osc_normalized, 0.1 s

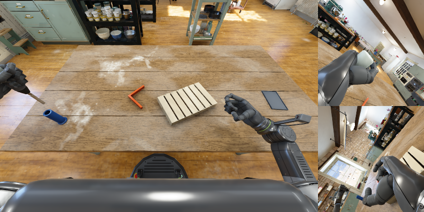R 322 -269 972, -6 98 21, 100 6 0, 30, tips 16 16 107, 16 78 107, 6 44 74, -10 40 66, -21 39 59. L 385 454 1086, 34 -94 -1, -92 -33 -23, 0, tips 35 -63 103, 20 -37 69, 5 -35 69, -9 -31 64, -21 -30 62. Base. Head 0 53. Camera 100 1 1325, 53 0 -85, 0 -100 0

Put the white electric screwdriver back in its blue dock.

[0.000, 0.000, 0.000, 0.000, 0.000, 0.000, 0.39, 0.000, 0.000, 0.000, 0.000, 0.000, 0.000, 0.000, 0.000, 0.000, 0.000, 0.000, 0.000, 0.000, 0.000, 0.000, -0.008, 0.080, -0.012, -0.051, 0.015, 0.061, 1.00, 0.000, 0.000, 0.000, 0.000, 0.000, 0.000, 0.000, 0.000, 0.000, 0.000, 0.000, 0.000, 0.000, 0.000, 0.000, 0.000, 0.000, 0.000, 0.000, 0.000]
